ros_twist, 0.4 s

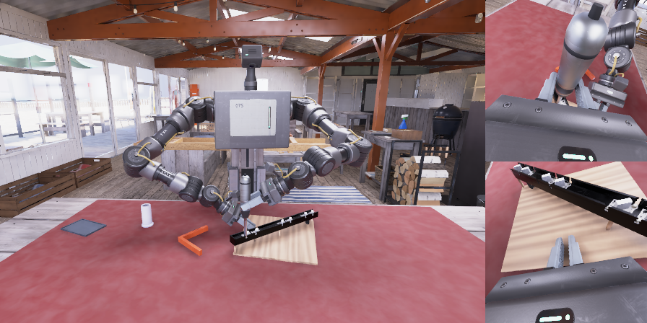R 403 -44 21, 21 79 -57, 97 -26 0, 11. L 532 -87 174, -8 -88 -47, -100 9 0, 35. Base. Camera 1359 -187 527, -96 11 -24, 11 99 0

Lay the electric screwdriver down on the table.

right_twist: {linear: {x: 0.000, y: 0.000, z: 0.000}, angular: {x: 0.00, y: 0.00, z: 0.00}}
right_gripper: {position: 0.011}
left_twist: {linear: {x: -0.001, y: 0.001, z: 0.003}, angular: {x: 0.00, y: 0.00, z: 0.00}}
left_gripper: {position: 0.000}
cmd_vel: {linear: {x: 0.000, y: 0.000}, angular: {z: 0.000}}
